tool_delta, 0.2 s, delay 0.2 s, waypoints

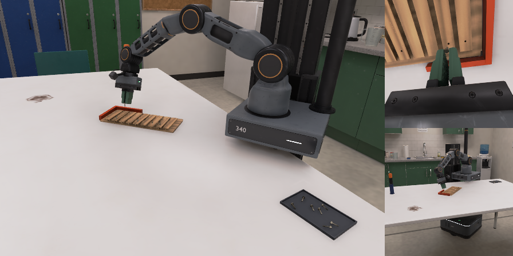R -264 407 1165, -9 94 -32, -96 0 27, 6. Base. Camera 469, 1 41 91, 100 -3 0

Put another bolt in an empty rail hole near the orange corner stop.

R497499509500500500494 B500500500
